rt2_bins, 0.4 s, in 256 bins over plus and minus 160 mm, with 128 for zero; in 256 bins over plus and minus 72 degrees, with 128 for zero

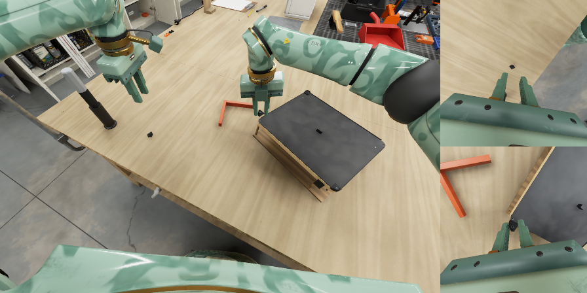R 571 -87 886, -2 -18 -98, -5 -98 18, 20. L 530 261 962, 0 0 -100, -99 12 0, 27. Base. Camera 171 7 1277, 54 5 -84, 9 -100 0

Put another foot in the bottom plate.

0 128 125 109 127 128 127 215 128 128 128 128 128 128 193 128 128 128
